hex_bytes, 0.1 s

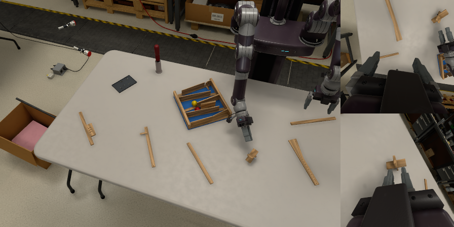R 375 1291 830, 20 45 -87, -51 -71 -49, 24. L 653 1042 835, 0 100 0, -95 0 32, 94. Base. Camera 1372, -3 78 62, 100 4 0

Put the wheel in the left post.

7F87FA828800800800BEC800800800800800800000800800800
